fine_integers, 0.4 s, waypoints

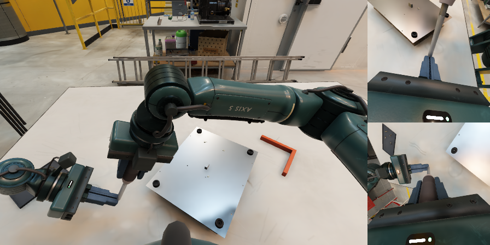R 322 101 207, -1 42 -91, 18 -89 -42, 30. L 323 171 84, 1 -82 -58, -100 -1 0, 2. Base. Camera 114 -3 518, 76 -3 -65, -3 -100 0
32188,10120,20673,-26954,-2440,-468,3039,32289,17130,8448,16574,-16391,8585,166,0,0,0

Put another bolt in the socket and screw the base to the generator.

32168,10166,20631,-27025,-2449,-462,134,32296,17118,8490,16556,-16368,8613,1366,0,2,0
